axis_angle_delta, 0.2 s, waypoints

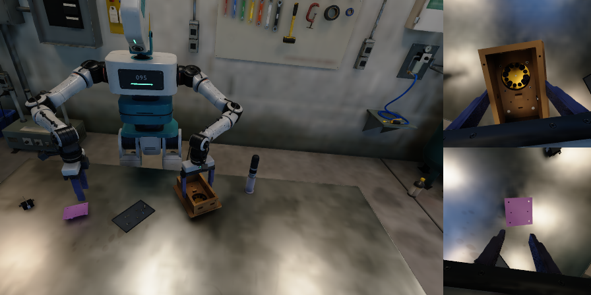R 561 -200 112, 0 0 -100, -99 -10 0, 56. L 526 255 67, 1 1 -100, 36 -93 0, 114. Base. Camera 1337 179 855, -81 17 -56, 14 99 9

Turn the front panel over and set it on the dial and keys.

right position: 0.0 0.0 0.0
left position: 0.1 0.1 -0.1; rotation: -0.05 0.99 -0.11 0.5; gripper: 10.4
base: 0.0 0.0 0.0
